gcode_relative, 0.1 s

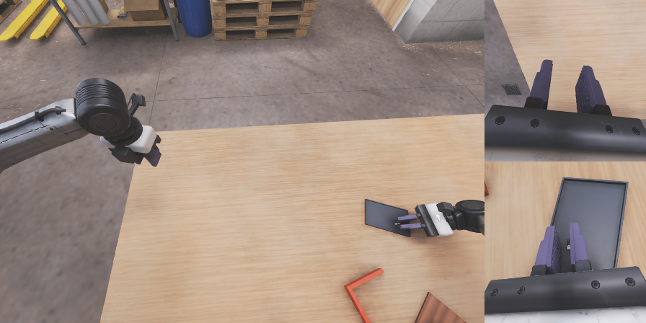R 360 -541 31, -5 85 -53, 100 6 0, 14. L 451 251 279, 0 1 -100, -12 -99 -1, 32. Base. Head 2 62. Camera 224 2 698, 47 2 -88, 3 -100 0

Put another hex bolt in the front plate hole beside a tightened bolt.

T1 G91 G1 X1.0 Y-1.0 Z-1.0
